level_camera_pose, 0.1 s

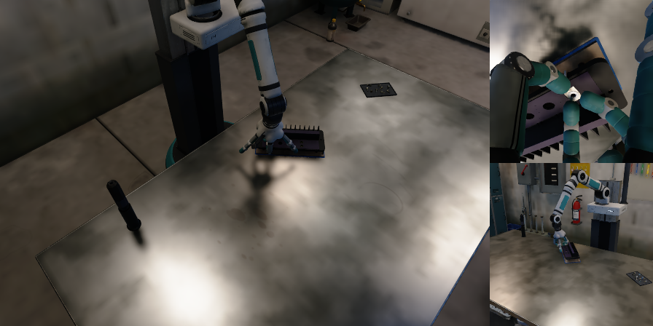R 81 919 874, -1 98 22, 0 -22 98, 18, tips 0 -16 133, 104 -33 137, 10 14 132, -10 14 131, -103 -34 137. Base. Camera 973, -1 76 65, 100 1 0
R520730469499598522500478598018t500500500i500500500m500500500r500500500l500500500 B500500500

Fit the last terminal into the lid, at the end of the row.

R521723470499598518501482598003t500502498i503499497m497497498r503499499
